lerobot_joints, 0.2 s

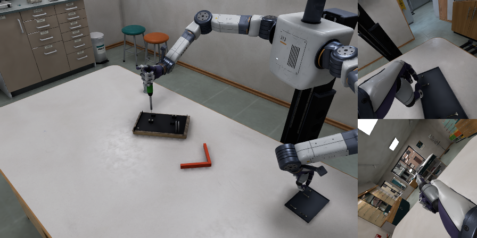R joints 90 47 -122 74 72 38 114, 715 -194 278, 19 98 5, 98 -19 4, 0, tips 54 100 78, 23 34 62, 5 29 64, -11 31 69, -28 42 75. L joints 71 71 -100 98 100 -97 -127, 326 428 40, -9 23 -97, 93 37 0, 1, tips 17 -35 106, 19 -59 108, 6 -43 74, -10 -40 66, -21 -39 60. Torso joints 679. Base. Camera 1034 867 856, -32 -74 -59, -92 39 0
{"right_j1.pos": 90.3, "right_j2.pos": 46.7, "right_j3.pos": -122.4, "right_j4.pos": 74.1, "right_j5.pos": 71.5, "right_j6.pos": 38.3, "right_j7.pos": 114.1, "right_grip.pos": 0, "right_thumb_x.pos": 54.1, "right_thumb_y.pos": 100.4, "right_thumb_z.pos": 77.8, "right_index_x.pos": 23.0, "right_index_y.pos": 34.0, "right_index_z.pos": 61.6, "right_middle_x.pos": 5.3, "right_middle_y.pos": 28.8, "right_middle_z.pos": 63.9, "right_ring_x.pos": -11.0, "right_ring_y.pos": 31.3, "right_ring_z.pos": 69.4, "right_little_x.pos": -28.1, "right_little_y.pos": 41.6, "right_little_z.pos": 74.6, "left_j1.pos": 70.7, "left_j2.pos": 70.6, "left_j3.pos": -99.9, "left_j4.pos": 98.4, "left_j5.pos": 99.9, "left_j6.pos": -96.9, "left_j7.pos": -126.6, "left_grip.pos": 1, "left_thumb_x.pos": 17.4, "left_thumb_y.pos": -35.1, "left_thumb_z.pos": 106.3, "left_index_x.pos": 18.7, "left_index_y.pos": -58.6, "left_index_z.pos": 108.1, "left_middle_x.pos": 6.1, "left_middle_y.pos": -43.5, "left_middle_z.pos": 74.3, "left_ring_x.pos": -9.7, "left_ring_y.pos": -40.3, "left_ring_z.pos": 65.9, "left_little_x.pos": -21.1, "left_little_y.pos": -39.1, "left_little_z.pos": 59.5, "t1.pos": 678.6, "forward.pos": 0.0, "left.pos": 0.0, "turn_left.pos": 0.0}

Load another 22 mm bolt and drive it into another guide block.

{"right_j1.pos": 90.6, "right_j2.pos": 46.8, "right_j3.pos": -122.5, "right_j4.pos": 74.4, "right_j5.pos": 71.4, "right_j6.pos": 37.8, "right_j7.pos": 114.0, "right_grip.pos": 0, "right_thumb_x.pos": 54.1, "right_thumb_y.pos": 100.4, "right_thumb_z.pos": 77.8, "right_index_x.pos": 22.4, "right_index_y.pos": 35.1, "right_index_z.pos": 61.2, "right_middle_x.pos": 5.2, "right_middle_y.pos": 32.3, "right_middle_z.pos": 59.1, "right_ring_x.pos": -10.8, "right_ring_y.pos": 33.1, "right_ring_z.pos": 66.4, "right_little_x.pos": -28.3, "right_little_y.pos": 42.5, "right_little_z.pos": 74.2, "left_j1.pos": 70.5, "left_j2.pos": 70.6, "left_j3.pos": -99.9, "left_j4.pos": 98.3, "left_j5.pos": 99.7, "left_j6.pos": -96.5, "left_j7.pos": -126.8, "left_grip.pos": 1, "left_thumb_x.pos": 17.5, "left_thumb_y.pos": -35.7, "left_thumb_z.pos": 105.4, "left_index_x.pos": 18.7, "left_index_y.pos": -58.6, "left_index_z.pos": 108.1, "left_middle_x.pos": 6.0, "left_middle_y.pos": -43.5, "left_middle_z.pos": 73.8, "left_ring_x.pos": -9.7, "left_ring_y.pos": -40.2, "left_ring_z.pos": 66.6, "left_little_x.pos": -20.9, "left_little_y.pos": -39.2, "left_little_z.pos": 59.4, "t1.pos": 678.6, "forward.pos": 0.0, "left.pos": 0.0, "turn_left.pos": 0.0}
